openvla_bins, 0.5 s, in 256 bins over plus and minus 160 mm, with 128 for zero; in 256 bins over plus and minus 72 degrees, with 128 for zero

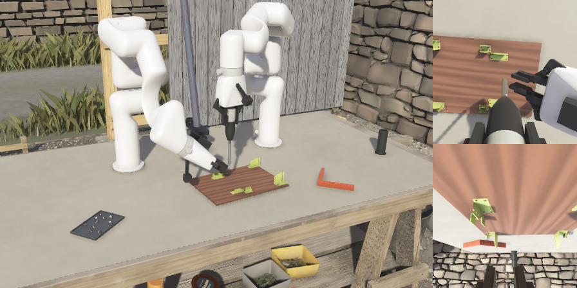R 10 74 1625, 73 43 53, -42 -33 85, 16. L 47 -90 1581, -1 93 36, -83 19 -52, 34. Camera 765, 1 -93 -36

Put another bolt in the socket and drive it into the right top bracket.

135 127 138 125 126 135 46 171 130 137 128 132 129 57
